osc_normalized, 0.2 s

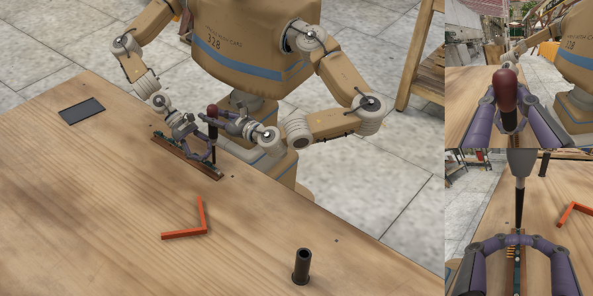R 373 149 58, 0 86 -50, 100 0 0, 0, tips 0 -6 130, 0 5 130. L 351 163 240, -9 -99 -12, -100 9 3, 13, tips 0 -8 150, 0 -37 157. Base. Camera 1220 992 1178, -55 -50 -67, -67 74 -1

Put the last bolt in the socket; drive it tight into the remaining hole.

[0.000, 0.000, 0.000, 0.000, 0.000, 0.000, 1.00, 0.000, 0.000, 0.000, 0.000, 0.000, 0.000, 0.002, 0.013, -0.033, 0.000, 0.000, 0.000, 1.00, 0.000, 0.001, -0.012, 0.000, -0.002, -0.006, 0.000, 0.000, 0.000]
